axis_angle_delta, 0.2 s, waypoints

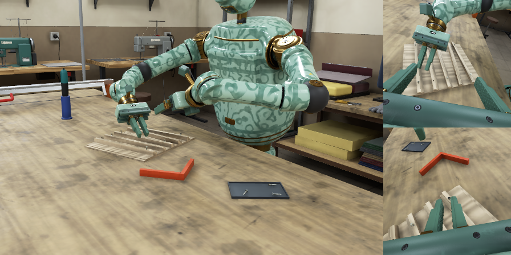R 592 51 70, 7 83 -55, 100 -8 1, 15. L 525 138 162, 0 -89 -45, -100 0 0, 110. Base. Camera 1206 1175 439, -57 -78 -26, -81 58 2

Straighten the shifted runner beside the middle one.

right position: -1.4 -0.4 2.5; rotation: -0.95 -0.15 0.27 11.1; gripper: 2.7
left position: 0.0 0.0 0.0; gripper: 11.0
base: 0.0 0.0 0.0
